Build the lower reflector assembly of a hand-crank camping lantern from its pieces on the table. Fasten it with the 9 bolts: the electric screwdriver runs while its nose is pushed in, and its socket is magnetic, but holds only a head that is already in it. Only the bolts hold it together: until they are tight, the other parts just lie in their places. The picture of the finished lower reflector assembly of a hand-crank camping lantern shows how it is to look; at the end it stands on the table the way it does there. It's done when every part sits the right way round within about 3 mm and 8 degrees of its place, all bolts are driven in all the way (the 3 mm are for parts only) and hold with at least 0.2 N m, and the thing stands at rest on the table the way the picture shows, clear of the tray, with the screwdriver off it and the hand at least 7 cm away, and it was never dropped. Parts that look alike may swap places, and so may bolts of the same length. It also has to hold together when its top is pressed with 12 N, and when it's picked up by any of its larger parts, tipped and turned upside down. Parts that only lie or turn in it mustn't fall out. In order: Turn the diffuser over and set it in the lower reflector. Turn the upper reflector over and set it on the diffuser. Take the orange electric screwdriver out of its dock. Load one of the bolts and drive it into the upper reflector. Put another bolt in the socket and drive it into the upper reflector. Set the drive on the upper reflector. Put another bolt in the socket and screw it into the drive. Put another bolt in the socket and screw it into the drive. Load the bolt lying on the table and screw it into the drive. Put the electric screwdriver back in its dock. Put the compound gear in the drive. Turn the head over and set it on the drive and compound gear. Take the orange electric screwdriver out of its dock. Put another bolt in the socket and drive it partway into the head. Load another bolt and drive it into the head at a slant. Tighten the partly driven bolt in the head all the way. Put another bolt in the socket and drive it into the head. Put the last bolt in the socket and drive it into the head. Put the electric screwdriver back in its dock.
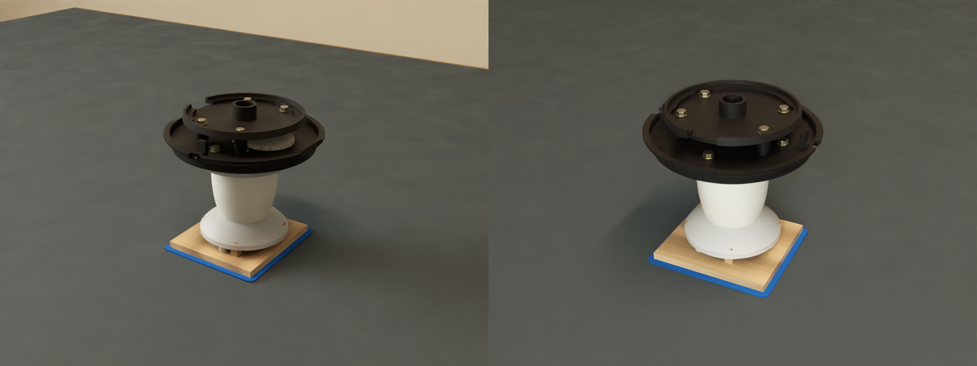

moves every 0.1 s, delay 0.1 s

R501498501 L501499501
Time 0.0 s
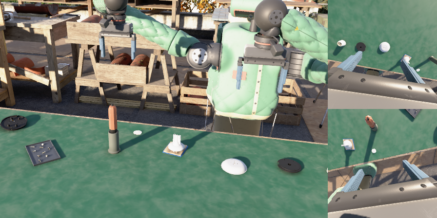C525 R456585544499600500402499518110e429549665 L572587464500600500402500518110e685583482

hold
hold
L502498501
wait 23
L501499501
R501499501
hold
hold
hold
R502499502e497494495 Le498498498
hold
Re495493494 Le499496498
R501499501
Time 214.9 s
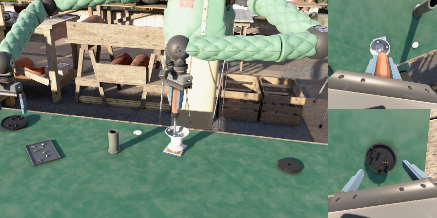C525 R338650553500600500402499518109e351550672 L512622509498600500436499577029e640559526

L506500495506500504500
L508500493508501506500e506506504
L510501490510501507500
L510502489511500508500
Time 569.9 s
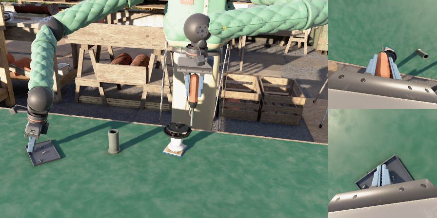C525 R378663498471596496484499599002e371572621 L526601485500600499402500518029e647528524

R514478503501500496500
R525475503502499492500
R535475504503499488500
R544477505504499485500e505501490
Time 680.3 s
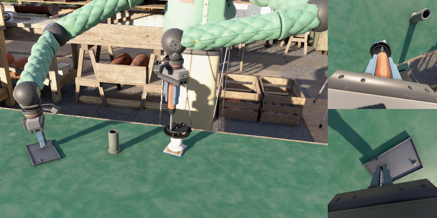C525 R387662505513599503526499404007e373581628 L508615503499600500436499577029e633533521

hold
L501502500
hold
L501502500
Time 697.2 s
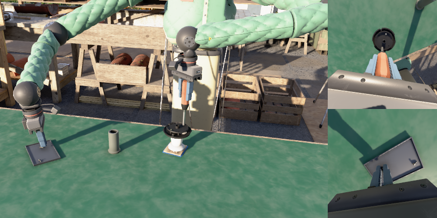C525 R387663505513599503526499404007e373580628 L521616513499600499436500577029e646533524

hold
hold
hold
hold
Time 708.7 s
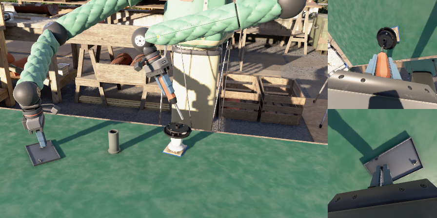C525 R387663505513599503526499404007e373579628 L508613518545587480448544573029e602523517

R501501501
R501502500
R501502500499500501500
R501502500
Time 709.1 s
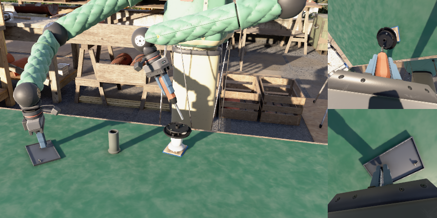C525 R387664505513599503526499404007e373580628 L508613518545587480448544573029e602523517

R501502501
R501502501
R501501501
R501498501
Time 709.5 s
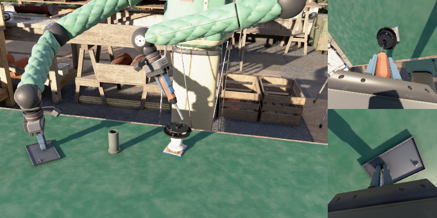C525 R387665505512599502526499404007e373580628 L508613518545587480448544573029e602523517

hold
hold
hold
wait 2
R501498501500500500493
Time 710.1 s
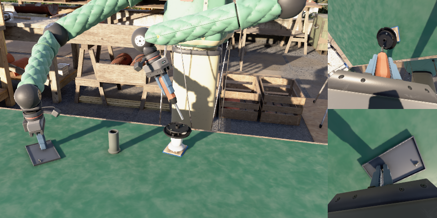C525 R387665505512599502526499404007e373580628 L508613518545587480448544573029e602523517

hold
hold
hold
hold
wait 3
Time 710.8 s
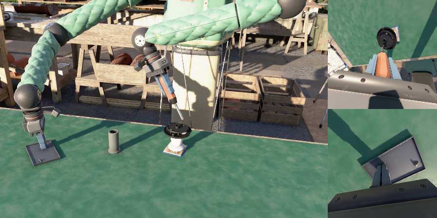C525 R387665505512599502526499404002e373580628 L508613518545587480448544573029e602523517

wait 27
R501497501
R501494501
R501490501
R504485501499499500500
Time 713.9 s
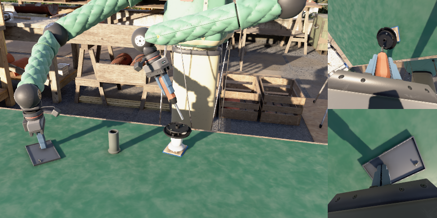C525 R387664505512599502526499404002e373580628 L508613518545587480448544573029e602523517

R507480501498498499500
R513478501495495499500
R519479501493491498500
R524482502491489497500
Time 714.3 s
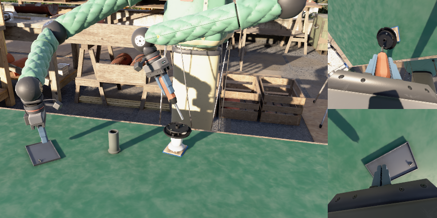C525 R391656505513599497532493406002e370577632 L508613518545587480448544573029e602523517

R528483502489487497500
R530484502488486498500
R530485502488487498500
R530486502488487498500
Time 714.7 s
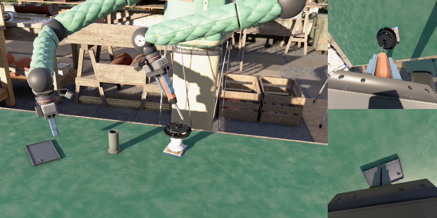C525 R403650505518597485549477416002e368577638 L508613518545587480448544573029e602523517

R530486502488487499500
R530487502487487499500
R530489502487487500500
R530490501487488501500 L500497500499498501500
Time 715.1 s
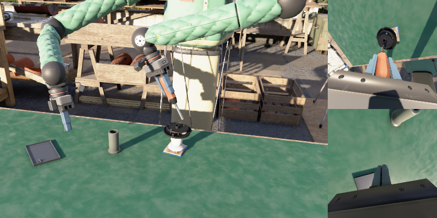C525 R416645505524593471564463433002e366577643 L508613518545587480448544573029e602523517

R531489501487488501500 L499495499499495503500
R530490503487488501500 L498493498498492505500
R529491503487488502500 L496492497497489507500
R529492503486488502500 L494491496496487509500
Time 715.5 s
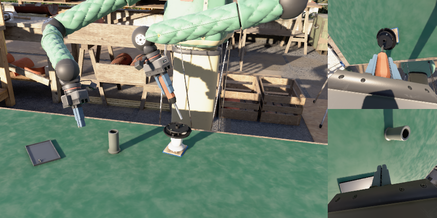C525 R429641506528586458575453454002e366578646 L507612517542589482439542567029e604524517

R529492503486489503500 L494491495496486509500
R528491503486489503500 L494491495497486509500
R530492503486489504500 L494491496497485509500
R529493503486490504500 L494491496497485509500e504505500
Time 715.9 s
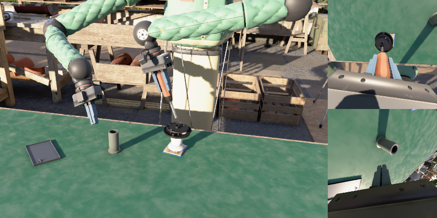C525 R441637507532578446584450478002e367581649 L503608515533593486421535550029e609526517

R528493503486491504500e504508498 L494492496498485508500
R528494503486491505500 L494491496498485508500
R529493503485491506500 L494490496498485509500
R530496504485491506500 L496493497499485508500
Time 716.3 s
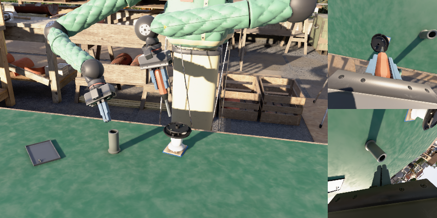C525 R453635507535568436589455500002e368584650 L500605513523597489408526529029e612527517

R529494503485491506500 L495491496500484508500
R528496503485492507500 L495492496500484508500
R529496504485493507500 L495493495500484508500
R529497504485494507500 L494493496500485507500
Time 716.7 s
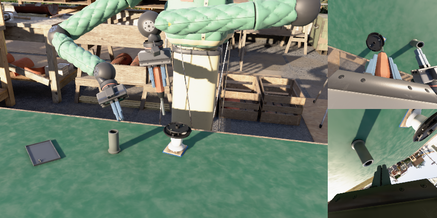C525 R466634509537556426592467521002e372591651 L497603511513599494401514505029e616530518

R528498503485494507500e519527503 L495493496501485507500
R529500504485494508500 L494494496501485507500
R529501504485495508500 L494495496501486506500
R526501503486495507500 L493498499501490505500
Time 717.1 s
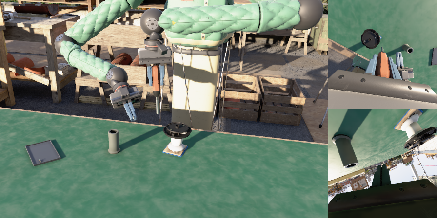C525 R478634510539543419592484535002e380603654 L494601509504600497402504482029e618533518

R522500502488496507500 L491499500501493504500
R517499502491497505500 L492500501500496502500
R511499502494499503500 L495501501
R506499502
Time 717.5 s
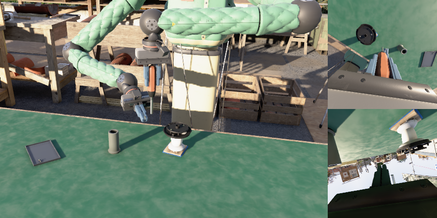C525 R486634510540534415591499542002e386611656 L491602508500600499404500474029e616535518

R503499501
hold
hold
hold
hold
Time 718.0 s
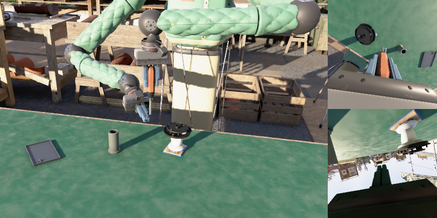C525 R487635510539533414591500541002e387612656 L490602508500600498404500474029e616535518

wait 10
L500497501
hold
L499498502
L499499502
L498500502
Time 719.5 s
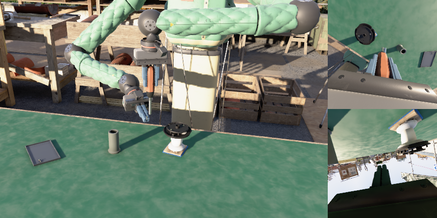C525 R487635510539533414591500541002e387612656 L489602508500600498404500474029e615536518

L498500502
L497500502
L498499502
L499500502
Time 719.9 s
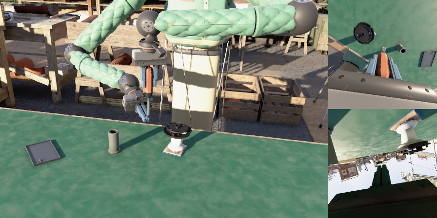C525 R487635510539533414591500541002e387612656 L488603509500600498404500474029e614536518

L500500502
L500501501
L500502501
R501498501 L501502501
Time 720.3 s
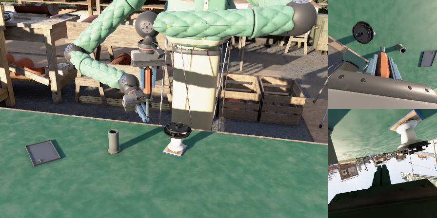C525 R487635510539533414591500541002e387612656 L487604509500600498404500474029e613537518

L501501501
L501497501
hold
hold
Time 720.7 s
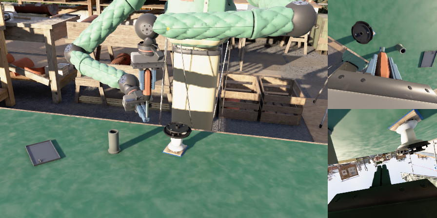C525 R487634510539533414591500541002e387612657 L487605509500600498404499474029e613537518

hold
hold
L502497501
hold
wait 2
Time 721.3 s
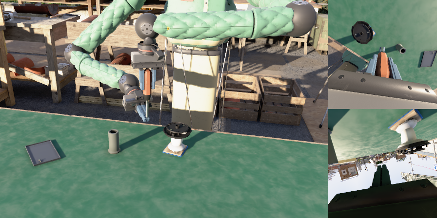C525 R487634510539533414591500541002e387612657 L487605509500600498404499474029e613538518

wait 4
R501500501500500500514
R501500501500500500510
hold
hold
L501498501
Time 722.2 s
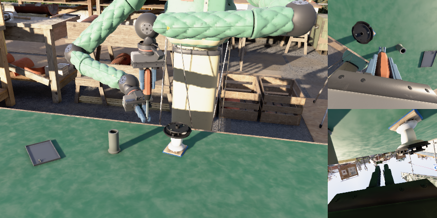C525 R487635510539533414591499541012e387612657 L487605509500600498404500474029e613537518

hold
hold
hold
hold
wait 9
